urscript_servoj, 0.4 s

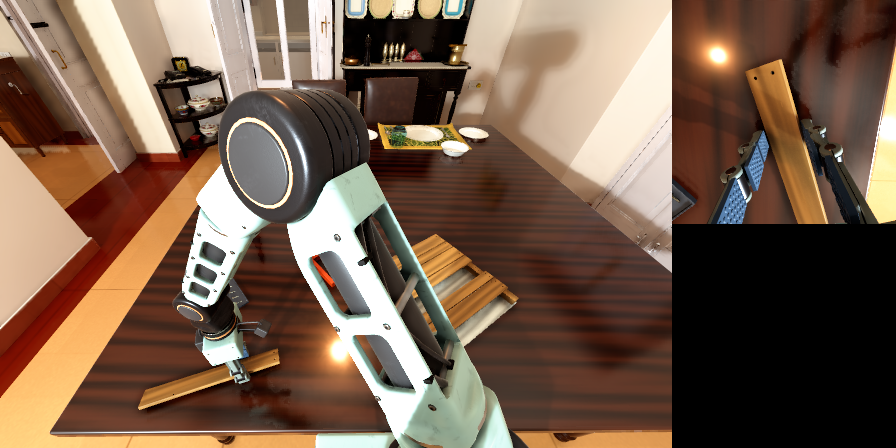R joints -41 35 19 118 -22 30 -30, 260 356 28, 0 0 -100, -96 -28 0, 45. Torso joints 305. Base. Camera 4 134 690, 75 -1 -66, -1 -100 0
servoj([-0.7186, 0.6175, 0.3321, 2.0561, -0.3828, 0.5302, -0.5315])
rq_move(172)
set_torso([0.305])
set_base([0.000, 0.000, 0.0000])

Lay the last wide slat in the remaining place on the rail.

servoj([-0.7267, 0.6163, 0.3291, 2.0651, -0.3846, 0.5218, -0.5222])
rq_move(159)
